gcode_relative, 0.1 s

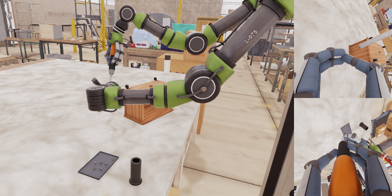R 719 37 366, -12 52 -85, -89 32 32, 19, tips 0 -18 145, 12 19 146, -12 17 147. L 695 129 216, 47 -67 -57, -39 -74 55, 0, tips 0 5 129, 12 -4 131, -12 -4 131. Base. Camera 247 913 565, 30 -89 -35, -94 -33 4

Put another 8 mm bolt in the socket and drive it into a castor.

T1 G91 G1 X-5.7 Y-22.5 Z1.4 A-1.8 B0.0 C-1.7 S4.0
